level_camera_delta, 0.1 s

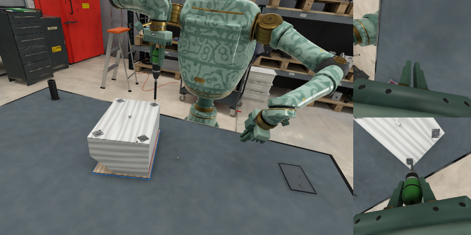R -61 220 816, 1 100 0, -80 0 60, 34. L 308 432 624, -19 88 44, -8 43 -90, 8. Base. Camera 574, 5 51 86, 100 -10 0

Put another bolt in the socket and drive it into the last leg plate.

R500499500500500500490 L547509487498493482501 B500500500
